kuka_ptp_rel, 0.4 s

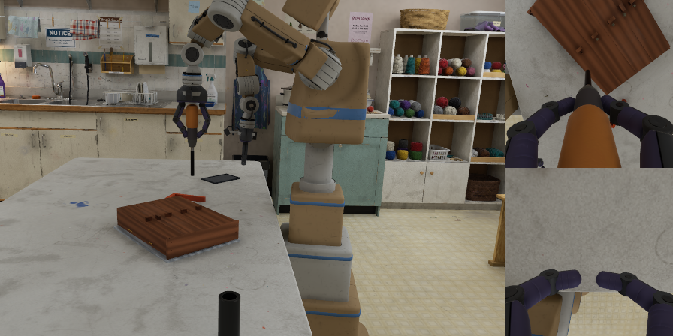R joints 105 6 -127 122 -54 -10 -79, 288 -139 126, 7 0 -100, 14 -99 1, 14, tips 0 -16 130, 0 15 131. L joints 125 25 -120 103 -68 26 -5, 401 221 296, 1 -3 -100, 99 17 1, 23, tips 0 19 145, 0 -21 145. Torso joints 548. Base. Camera 63 1542 506, 11 -97 -23, -99 -12 3

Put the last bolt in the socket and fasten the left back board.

R: PTP_REL {A1 0.04, A2 -0.59, A3 0.23, A4 -0.19, A5 -0.23, A6 0.23, A7 0.49}
R: GRIP(13.6)
L: PTP_REL {A1 0.06, A2 0.62, A3 -0.13, A4 0.36, A5 0.06, A6 -0.16, A7 -0.25}
L: GRIP(7.9)
SET_base({forward -7.6, left 53.3, turn_left 5.70})
